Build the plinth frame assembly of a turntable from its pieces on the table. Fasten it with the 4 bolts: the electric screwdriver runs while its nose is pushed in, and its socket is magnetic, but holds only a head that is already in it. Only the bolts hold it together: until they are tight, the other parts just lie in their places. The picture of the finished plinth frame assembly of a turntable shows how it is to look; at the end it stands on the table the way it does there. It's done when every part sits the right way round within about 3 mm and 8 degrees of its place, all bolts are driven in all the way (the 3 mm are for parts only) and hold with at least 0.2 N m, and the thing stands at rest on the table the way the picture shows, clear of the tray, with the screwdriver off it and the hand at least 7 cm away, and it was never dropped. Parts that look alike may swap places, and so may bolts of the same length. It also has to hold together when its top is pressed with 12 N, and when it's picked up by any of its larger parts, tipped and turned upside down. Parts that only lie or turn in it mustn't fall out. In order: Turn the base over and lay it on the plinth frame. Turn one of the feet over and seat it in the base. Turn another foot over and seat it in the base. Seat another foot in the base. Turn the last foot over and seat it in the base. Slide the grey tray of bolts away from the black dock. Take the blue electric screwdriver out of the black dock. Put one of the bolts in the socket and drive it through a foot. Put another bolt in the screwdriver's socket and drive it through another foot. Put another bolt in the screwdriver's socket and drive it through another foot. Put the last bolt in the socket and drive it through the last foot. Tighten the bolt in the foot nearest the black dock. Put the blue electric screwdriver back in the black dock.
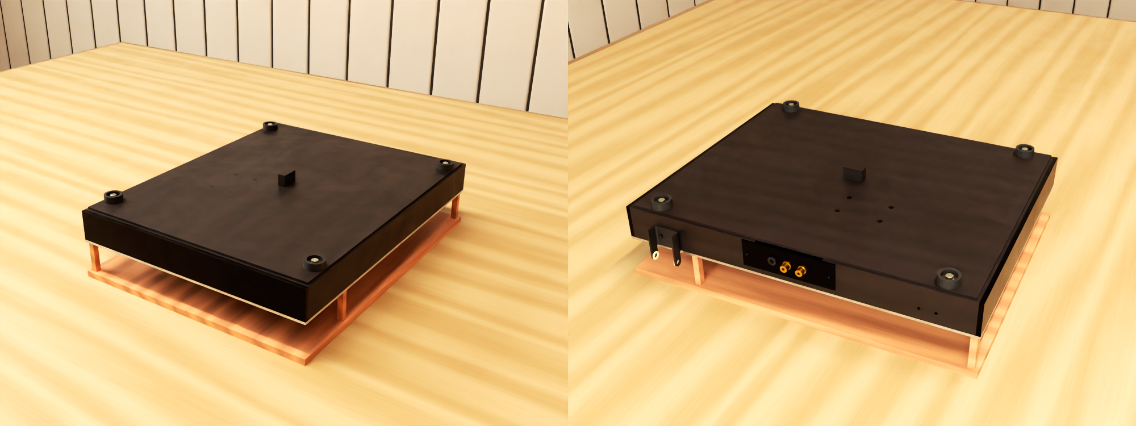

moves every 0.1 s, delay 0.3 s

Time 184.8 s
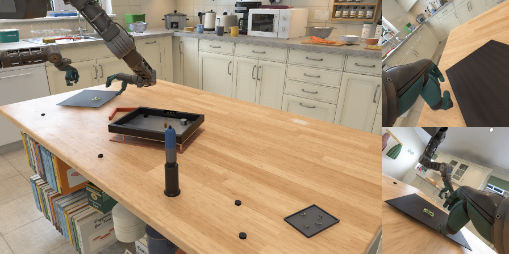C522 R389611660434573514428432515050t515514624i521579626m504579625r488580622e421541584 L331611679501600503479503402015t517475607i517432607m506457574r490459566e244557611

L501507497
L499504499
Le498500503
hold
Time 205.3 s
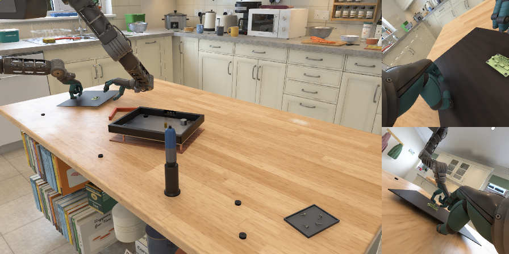C522 R385618662433573514428432515050t515514624i521579626m504579625r488580622e417544590 L335626672501600503479503402015t517475607i517432607m506457574r490459566e249558608

L500503499
L500500500
hold
hold
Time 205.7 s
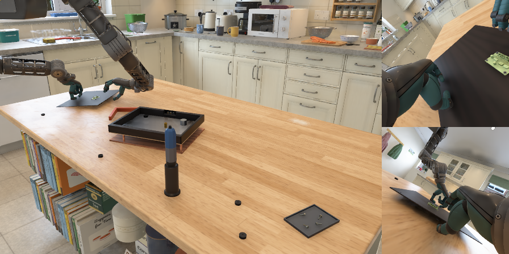C522 R385618662433573514428432515050t515514624i521579626m504579625r488580622e417544590 L335627672501600503479503402015t517475606i517432607m506457574r490459566e249558608

hold
hold
hold
hold
hold
hold
hold
hold
hold
hold
hold
hold
hold
hold
hold
hold
hold
hold
hold
hold
hold
Lt499500499
hold
hold
Lt501500500
Lt501500501
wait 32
R499500500
R498501500
R496501501
R495501501
R494500501
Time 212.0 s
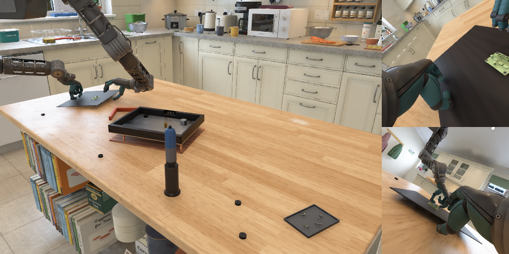C522 R385618662433573514428432515050t515514624i521579626m504579625r488580622e417544590 L335627672501600503479503402015t517475606i517432607m506457574r490459566e249558608

R494500501
R494499501 Lt499500500
R494499502
R494500501
